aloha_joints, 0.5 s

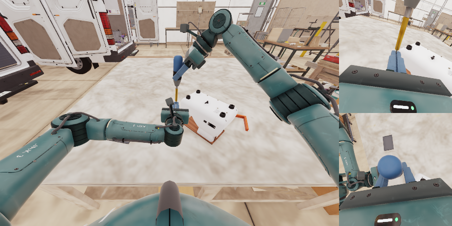R joints 87 20 -53 69 95 -90 -32, 570 -29 365, 9 61 -78, 99 -15 0, 36. L joints 73 14 -96 103 -12 -85 -84, 559 -31 223, 99 -9 -13, -9 -100 0, 2. Torso joints 367. Base. Head 0 40. Camera 115 0 544, 77 0 -64, 0 -100 0
[1.271, 0.249, -1.684, 1.806, -0.207, -1.486, -1.470, 0.02, 1.514, 0.347, -0.933, 1.203, 1.656, -1.564, -0.561, 0.33, 0.367, 0.000, 0.000, 0.000, 0.001, 0.698]

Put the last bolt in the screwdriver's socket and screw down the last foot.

[1.270, 0.247, -1.684, 1.808, -0.211, -1.491, -1.470, 0.00, 1.513, 0.348, -0.933, 1.203, 1.657, -1.567, -0.559, 0.24, 0.367, 0.000, 0.000, 0.000, 0.001, 0.699]
